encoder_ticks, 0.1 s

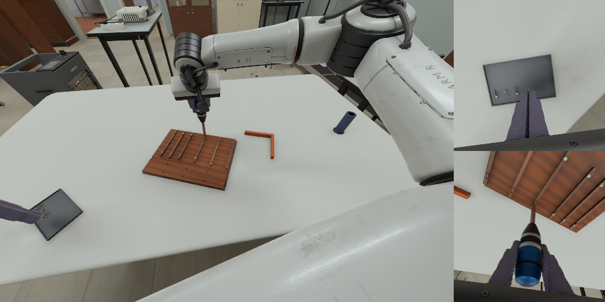R joints 104 20 -105 85 -108 74 -100, 630 -100 164, 53 -10 -84, 19 98 0, 37. L joints 56 70 -54 94 80 -93 147, 448 441 54, 1 -2 -100, -80 -61 0, 2. Torso joints 289. Base. Head -20 50. Camera 142 -26 494, 60 -22 -77, -34 -94 0
3233,2276,854,3018,817,2889,915,37,2681,2848,1433,3115,2959,993,3719,2,289,0,0,2048,1821,2618

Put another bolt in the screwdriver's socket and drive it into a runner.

3227,2275,850,3018,812,2884,919,27,2680,2855,1464,3135,3029,1001,3711,0,289,0,0,2048,1821,2618
